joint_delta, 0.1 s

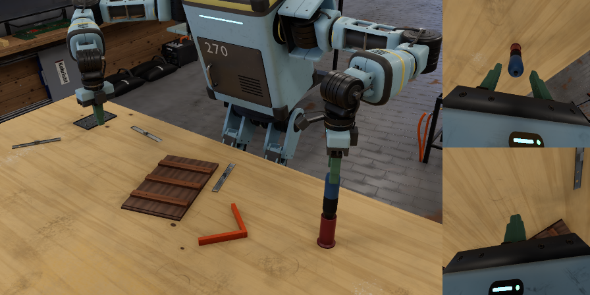R joints 110 53 -107 109 -94 75 158, 452 -270 154, 0 0 -100, -98 20 0, 0. L joints 83 90 -67 106 89 -88 -44, 374 527 224, -1 0 -100, -87 -50 1, 60. Torso joints 468. Base. Camera 1262 930 836, -66 -56 -50, -63 78 -3

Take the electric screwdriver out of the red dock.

R500500500500500500500501 L468495479496483552501500
